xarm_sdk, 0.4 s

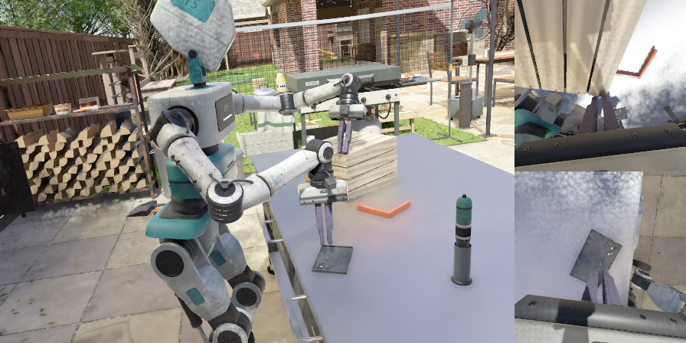R 458 -230 821, 0 0 -100, -98 -20 0, 10. L 509 196 966, -15 -46 -88, 95 -31 0, 12. Base. Camera 546 -1351 1380, -22 93 -29, 97 20 -11
right.set_servo_cartesian([458.3, -230.4, 820.9, -179.8, -0.1, -78.4])
right.set_gripper_position(65)
left.set_servo_cartesian([509.0, 195.8, 965.6, -180.0, 28.7, 72.0])
left.set_gripper_position(79)
base.move(0.0, 0.0, 0.0)

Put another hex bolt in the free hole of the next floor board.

right.set_servo_cartesian([458.1, -230.3, 795.7, -179.8, -0.1, -81.9])
right.set_gripper_position(66)
left.set_servo_cartesian([509.0, 195.5, 963.3, -179.8, 28.6, 72.1])
left.set_gripper_position(80)
